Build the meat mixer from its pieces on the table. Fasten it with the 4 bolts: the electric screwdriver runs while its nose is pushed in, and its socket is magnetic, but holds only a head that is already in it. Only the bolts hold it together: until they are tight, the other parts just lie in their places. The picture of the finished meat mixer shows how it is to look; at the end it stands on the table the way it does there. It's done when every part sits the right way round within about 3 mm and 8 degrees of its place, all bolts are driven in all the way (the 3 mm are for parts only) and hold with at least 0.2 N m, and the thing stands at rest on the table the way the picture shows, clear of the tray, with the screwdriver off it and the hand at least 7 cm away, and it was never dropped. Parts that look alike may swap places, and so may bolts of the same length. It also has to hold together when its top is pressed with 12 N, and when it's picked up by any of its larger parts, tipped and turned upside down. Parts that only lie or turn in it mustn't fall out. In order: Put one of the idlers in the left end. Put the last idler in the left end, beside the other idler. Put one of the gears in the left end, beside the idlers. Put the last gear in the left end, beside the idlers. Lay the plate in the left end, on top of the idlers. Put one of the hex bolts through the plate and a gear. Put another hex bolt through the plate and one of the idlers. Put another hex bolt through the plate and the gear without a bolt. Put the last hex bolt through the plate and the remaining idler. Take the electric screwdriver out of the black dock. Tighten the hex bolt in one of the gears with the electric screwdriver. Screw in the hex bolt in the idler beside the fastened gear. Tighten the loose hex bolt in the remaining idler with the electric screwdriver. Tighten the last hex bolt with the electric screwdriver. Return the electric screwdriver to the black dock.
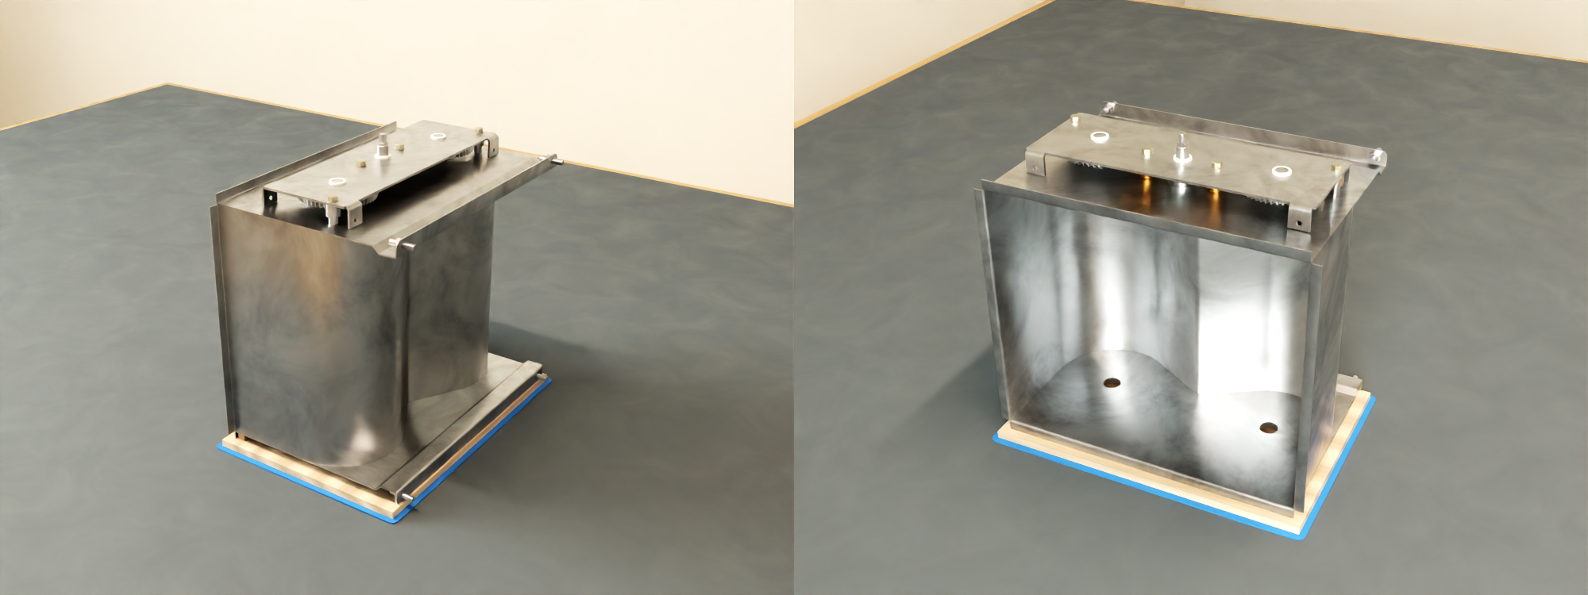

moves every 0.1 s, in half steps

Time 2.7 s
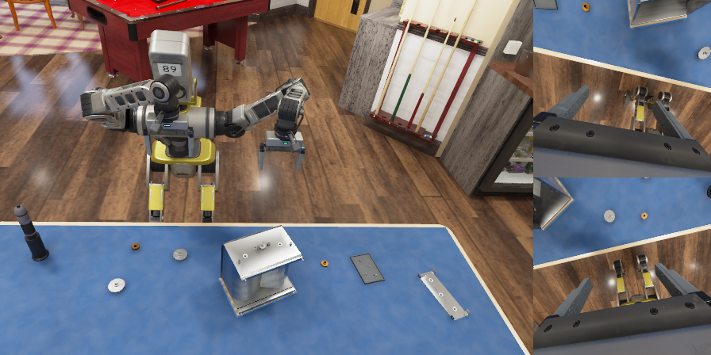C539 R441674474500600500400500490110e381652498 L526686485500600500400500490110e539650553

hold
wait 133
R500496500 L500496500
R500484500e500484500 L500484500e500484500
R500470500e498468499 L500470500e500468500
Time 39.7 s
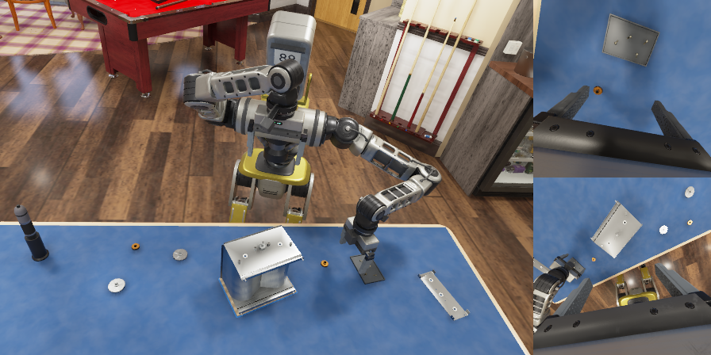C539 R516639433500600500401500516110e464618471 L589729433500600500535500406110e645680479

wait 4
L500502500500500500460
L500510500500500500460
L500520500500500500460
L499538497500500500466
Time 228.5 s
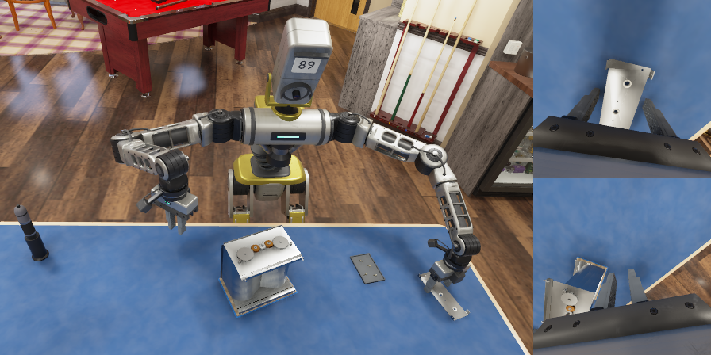C539 R457692415501600500412501547022e413665466 L667754427500600500593500536076e650668490

L500506500
L500506500
hold
L500506500500500500487
hold
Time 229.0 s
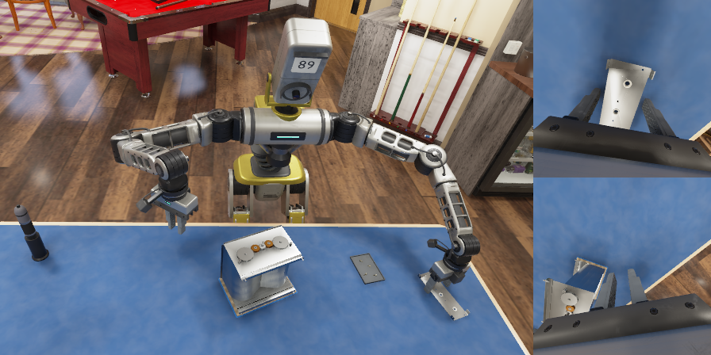C539 R457692415501600500412501547022e413665466 L667754427500600500593500536064e650668490

hold
hold
L500506500500500500460
L500506500500500500460
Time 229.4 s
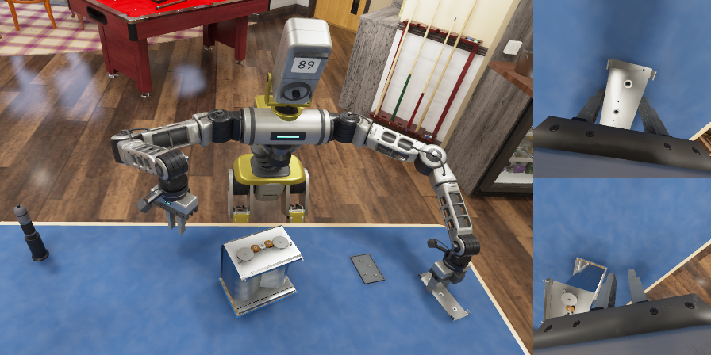C539 R457692415501600500412501547022e413665466 L667754427500600500593500536060e650668490

L500506500500500500490
L500506500500500500490
L500506500500500500490
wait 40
R503498499500500500506 L500504500
R511494501501500498500 L495496502499502502500e502490501
R523488504501500494518 L486486501498506504500
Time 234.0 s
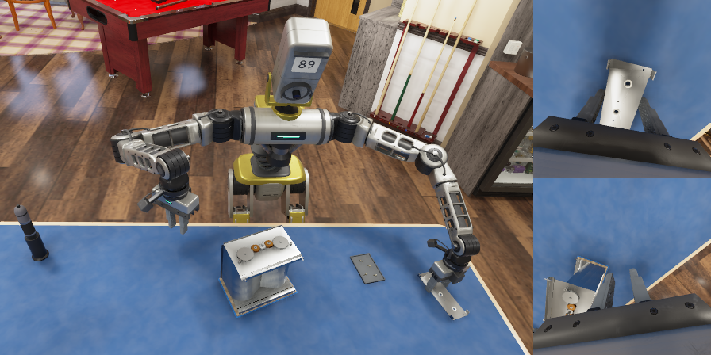C539 R458691415502600500412501547041e413664465 L666754427499600500594501535060e650668490

R545482509501500482500 L468466501493512508500
R567480516500500470517 L453450502490520515500
R589478521504500459500 L440440501486530522500
R601480524508502452513 L428440502481536526500
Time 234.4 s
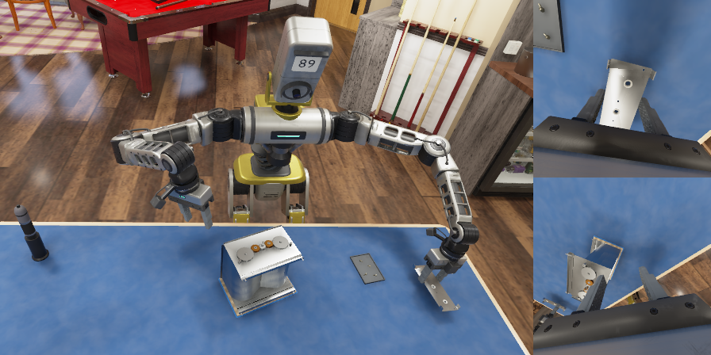C539 R474686419525597502414521547071e414664464 L656743428487599492597515518060e653663497

R604482523513504448500 L418440503477540529500
R599484523515506447500 L414440503476542528500
R595484522520510447500 L414440503473540529500
R592486523523510449500 L412442502471540528500
